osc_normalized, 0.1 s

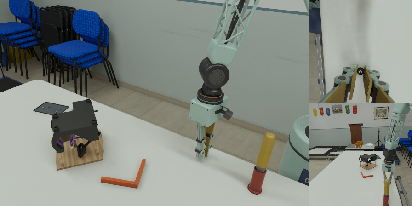R 331 -408 796, 0 0 -100, 98 -18 0, 16. Base. Camera 1094 -139 1461, -73 -48 -49, -55 83 2

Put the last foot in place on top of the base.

[0.001, -0.001, 0.044, 0.000, 0.000, 0.000, 0.89, 0.000, 0.000, 0.000]
